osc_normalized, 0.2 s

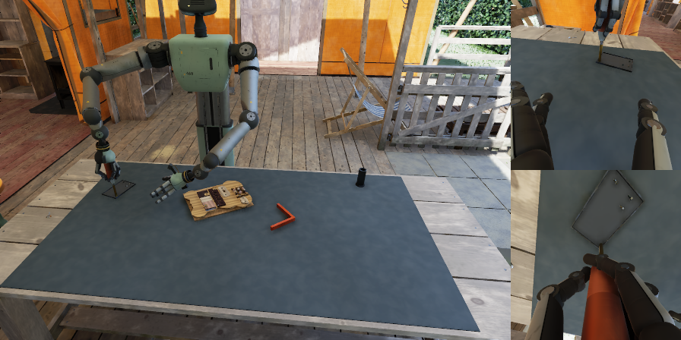R 506 -414 126, 9 -1 -100, -42 91 -4, 25, tips 0 -14 143, 23 -8 143, 0 28 148, -23 -1 145. L 516 -157 88, 0 -91 -42, -100 0 0, 126, tips 0 76 145, 23 -102 130, 0 -74 147, -23 -102 129. Base. Camera 1806 425 987, -85 -7 -52, -8 100 0

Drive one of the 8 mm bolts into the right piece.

[0.014, 0.016, 0.000, 0.001, -0.001, -0.069, 0.85, 0.000, 0.000, 0.000, 0.000, 0.002, 0.007, 0.000, 0.000, 0.000, 0.000, 0.000, 0.000, 0.000, 0.000, 0.000, 0.000, 0.000, 0.000, -1.00, 0.000, 0.000, 0.000, 0.000, 0.000, 0.000, 0.000, 0.000, 0.000, 0.000, 0.000, 0.000, 0.000, 0.000, 0.000]
